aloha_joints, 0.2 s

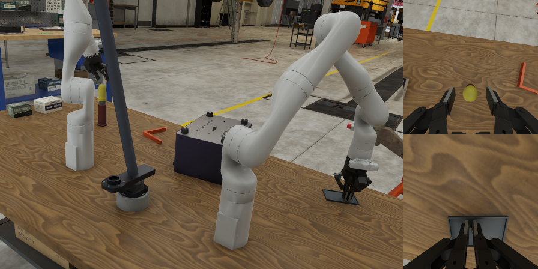R joints -17 45 14 97 -22 38 -108, 525 -532 34, 7 3 -100, -46 89 0, 6. L joints -38 11 19 117 -42 39 77, 406 618 239, 49 8 -87, 16 -99 0, 57. Camera -730 -706 627, 79 51 -35, 57 -82 10
[-0.659, 0.192, 0.331, 2.046, -0.740, 0.676, 1.351, 0.66, -0.290, 0.782, 0.248, 1.695, -0.383, 0.671, -1.893, 0.07]

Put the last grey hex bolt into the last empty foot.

[-0.659, 0.192, 0.331, 2.046, -0.739, 0.676, 1.350, 0.66, -0.280, 0.789, 0.251, 1.686, -0.383, 0.674, -1.902, 0.06]
